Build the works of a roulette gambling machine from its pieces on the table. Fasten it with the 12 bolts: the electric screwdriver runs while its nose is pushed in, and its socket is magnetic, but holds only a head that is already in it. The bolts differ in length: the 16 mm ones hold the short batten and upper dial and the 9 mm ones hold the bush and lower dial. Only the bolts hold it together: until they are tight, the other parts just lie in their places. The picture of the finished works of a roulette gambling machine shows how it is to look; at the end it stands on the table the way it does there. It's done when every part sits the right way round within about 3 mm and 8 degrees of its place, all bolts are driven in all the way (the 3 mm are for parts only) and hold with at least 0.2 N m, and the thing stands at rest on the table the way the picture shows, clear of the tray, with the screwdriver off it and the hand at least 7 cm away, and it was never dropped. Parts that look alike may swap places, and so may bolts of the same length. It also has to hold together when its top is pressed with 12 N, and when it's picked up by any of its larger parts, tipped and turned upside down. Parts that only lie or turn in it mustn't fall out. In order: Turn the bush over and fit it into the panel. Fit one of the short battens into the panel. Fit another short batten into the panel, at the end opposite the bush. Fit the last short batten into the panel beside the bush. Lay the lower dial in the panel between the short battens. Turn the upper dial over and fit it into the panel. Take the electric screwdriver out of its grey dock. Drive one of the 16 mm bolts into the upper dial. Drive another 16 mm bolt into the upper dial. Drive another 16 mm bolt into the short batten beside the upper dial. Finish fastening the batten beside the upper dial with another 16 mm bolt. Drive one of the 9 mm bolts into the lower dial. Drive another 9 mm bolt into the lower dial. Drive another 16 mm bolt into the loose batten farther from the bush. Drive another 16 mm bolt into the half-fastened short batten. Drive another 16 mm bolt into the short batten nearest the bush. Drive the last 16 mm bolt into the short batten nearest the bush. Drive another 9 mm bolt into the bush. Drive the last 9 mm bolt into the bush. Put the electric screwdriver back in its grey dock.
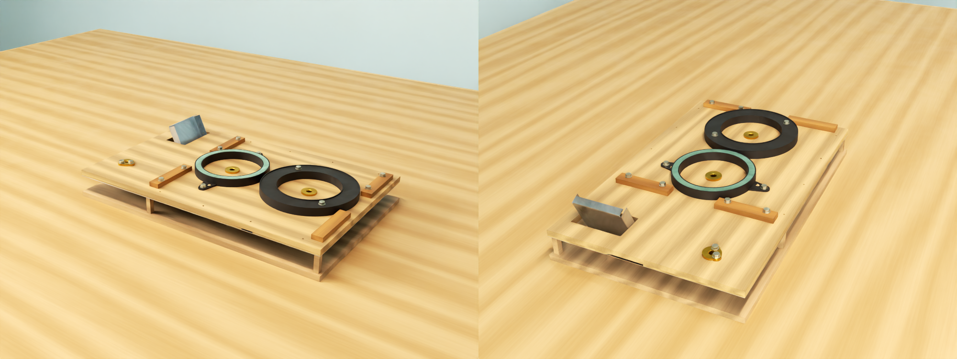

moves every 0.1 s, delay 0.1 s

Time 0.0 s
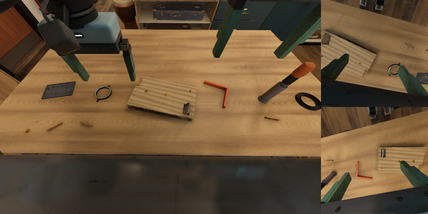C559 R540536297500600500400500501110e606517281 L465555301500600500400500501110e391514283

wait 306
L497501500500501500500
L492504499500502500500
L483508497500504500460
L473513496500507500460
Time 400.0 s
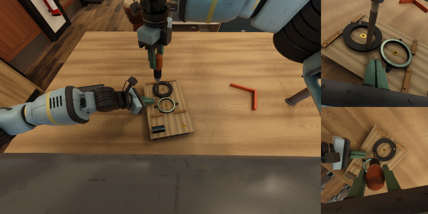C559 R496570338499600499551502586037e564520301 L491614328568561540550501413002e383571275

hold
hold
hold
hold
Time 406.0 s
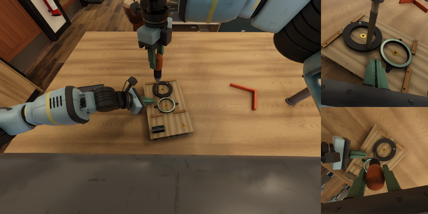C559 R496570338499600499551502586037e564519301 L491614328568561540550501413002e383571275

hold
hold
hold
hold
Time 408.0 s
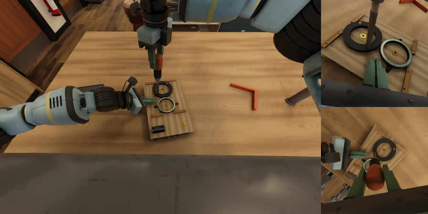C559 R496570338499600499551502586037e564520301 L491614328568561540550501413002e383571275

hold
hold
hold
hold
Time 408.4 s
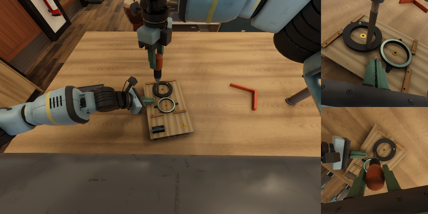C559 R496570338499600499551502586037e564520301 L491614328568561540550501413002e383571275

hold
hold
hold
R499502499
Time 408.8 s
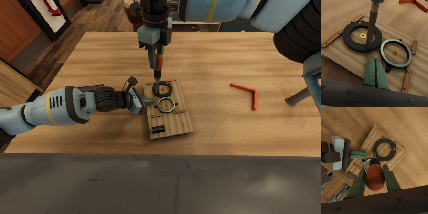C559 R496570338499600499551502586037e564520301 L491614328568561540550501413002e383571275

R499503499
R499504499
hold
R499504499
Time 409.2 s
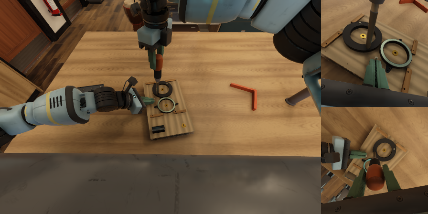C559 R496570338499600499551502586037e564520301 L491614328568561540550501413002e383571275

hold
R499504499
hold
R500504499
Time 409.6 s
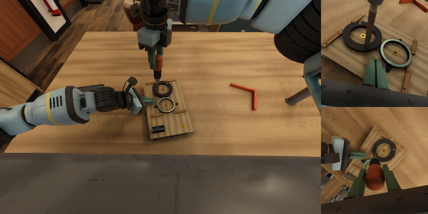C559 R496570338501600502550498586037e564519301 L491614328568561540550501414002e383571275

hold
R501505502
hold
hold
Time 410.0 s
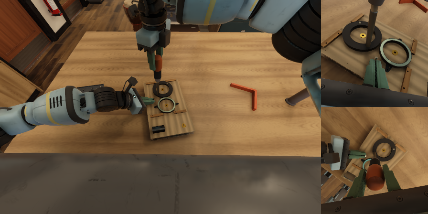C559 R496571338501600501550499587037e563520301 L491614328568561540550500413002e383571275

R502505500
hold
hold
hold
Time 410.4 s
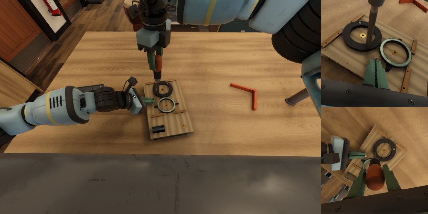C559 R496571338500600500551499586037e563520301 L491614328568561540550500413002e383571275

hold
Re504515503
hold
R502505501
